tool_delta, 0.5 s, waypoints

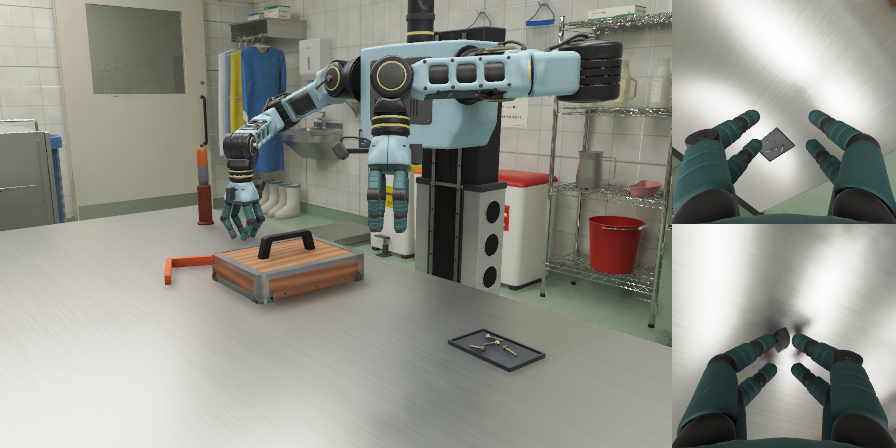R -240 345 1465, -1 100 0, 86 1 -50, 16, tips 19 -16 131, 19 16 131, -19 16 131, -19 -16 131. L 80 197 892, -3 98 -22, 17 22 96, 50, tips 19 33 131, 19 -33 131, -19 -33 131, -19 33 131. Base. Camera 366, 0 22 98, 100 1 0

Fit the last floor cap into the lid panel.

R509497487500500500501t500500500i500500500m500500500r500500500 L500500500500500500500i500500500m500500500r500500500 B500500500
